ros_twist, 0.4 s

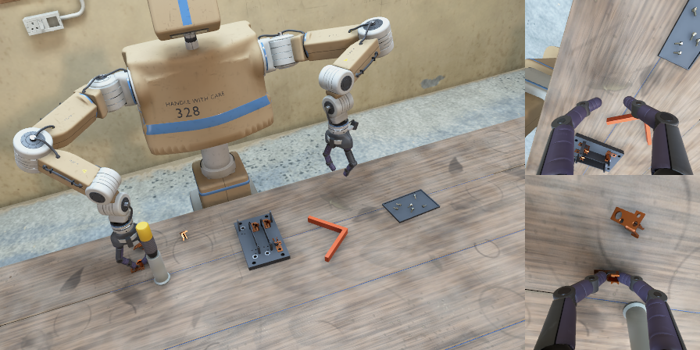R 336 -325 22, -1 0 -100, -13 99 0, 15, tips 0 -16 146, 0 15 146. L 308 341 132, 0 0 -100, 87 50 0, 32, tips 0 24 146, 0 -24 147. Base. Camera 1373 -121 1025, -78 16 -61, 29 95 -12

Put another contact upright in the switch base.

right_twist: {linear: {x: -0.001, y: 0.000, z: 0.009}, angular: {x: 0.00, y: 0.00, z: 0.00}}
right_gripper: {position: 0.001}
right_thumb: {thumb_x: 0.000, thumb_y: 0.000, thumb_z: 0.000}
right_index: {index_x: 0.000, index_y: 0.000, index_z: 0.000}
left_twist: {linear: {x: 0.000, y: 0.000, z: 0.000}, angular: {x: 0.00, y: 0.00, z: 0.00}}
left_gripper: {position: 0.032}
left_thumb: {thumb_x: 0.000, thumb_y: 0.000, thumb_z: 0.000}
left_index: {index_x: 0.000, index_y: 0.000, index_z: 0.000}
cmd_vel: {linear: {x: 0.000, y: 0.000}, angular: {z: 0.000}}
